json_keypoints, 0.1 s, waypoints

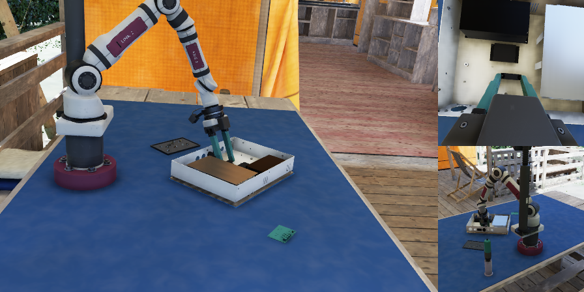R 407 107 30, 32 -27 -91, -65 -76 0, 44. Camera 283 -1167 557, 7 93 -35, 100 -5 8
{"arm": {"points": [369.5, 139.4, 138.8, 428.1, 131.4, 29.6, 386.6, 83.0, 29.4]}}

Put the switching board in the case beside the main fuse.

{"arm": {"points": [368.8, 140.2, 138.8, 426.8, 130.3, 29.9, 387.4, 84.4, 29.9]}}
